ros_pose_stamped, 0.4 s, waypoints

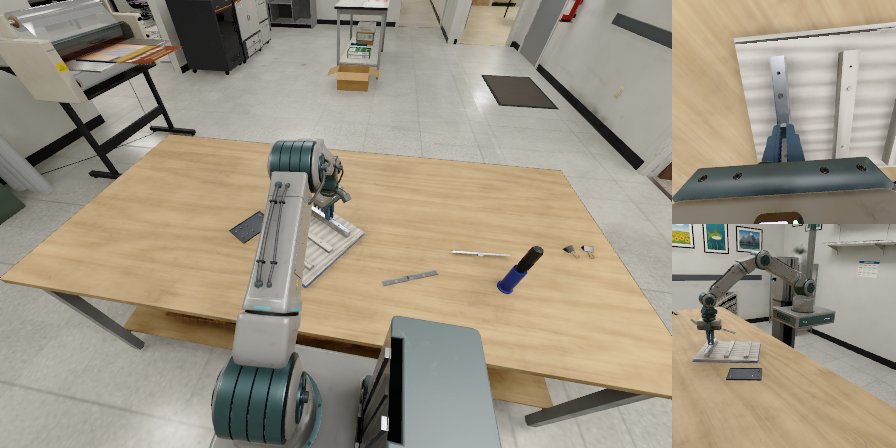R 90 -639 59, 0 1 -100, 52 85 1, 7. Base. Head -80 47. Camera -62 71 786, 12 -67 -73, -98 -17 0
pose: {position: {x: 0.0899, y: -0.6391, z: 0.0590}, orientation: {x: -0.273, y: -0.962, z: -0.003, w: 0.000}}
gripper: {position: 0.0067}
base: {forward: 0.0000, left: 0.0000, turn_left: 0.000}
head: {pan: -1.395, tilt: 0.816}

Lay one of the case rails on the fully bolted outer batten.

pose: {position: {x: 0.0900, y: -0.6385, z: 0.0529}, orientation: {x: -0.273, y: -0.962, z: -0.003, w: 0.000}}
gripper: {position: 0.0005}
base: {forward: -0.0001, left: 0.0000, turn_left: 0.000}
